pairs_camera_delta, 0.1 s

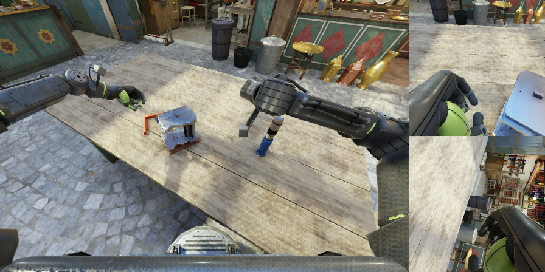R 193 -128 514, 61 2 79, -61 -61 50, 19, tips 17 23 106, 17 71 107, 6 44 74, -10 40 66, -21 39 60. L -259 -123 616, 58 64 50, -21 72 -67, 4, tips 17 -33 107, 18 -61 108, 7 -43 74, -10 -40 66, -21 -39 60. Base. Head 0 50. Camera 584, 0 -64 -77

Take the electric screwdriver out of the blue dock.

R: position x=+51 y=+12 z=+4 rotation rx=+4.4 ry=+5.1 rz=-5.6 grip=-1 thumb thumb_x=+0 thumb_y=+0 thumb_z=+0 index index_x=+0 index_y=+1 index_z=+0 middle middle_x=+0 middle_y=+0 middle_z=+0 ring ring_x=+0 ring_y=+0 ring_z=+0 little little_x=+0 little_y=+0 little_z=+0 | L: position x=+0 y=+0 z=+0 rotation rx=+0.0 ry=-0.1 rz=+0.0 thumb thumb_x=+0 thumb_y=+0 thumb_z=+0 index index_x=+0 index_y=+0 index_z=+0 middle middle_x=+0 middle_y=+0 middle_z=+0 ring ring_x=+0 ring_y=+0 ring_z=-1 little little_x=+0 little_y=+0 little_z=+0 | base forward=+0 left=+0 turn_left=+0.0
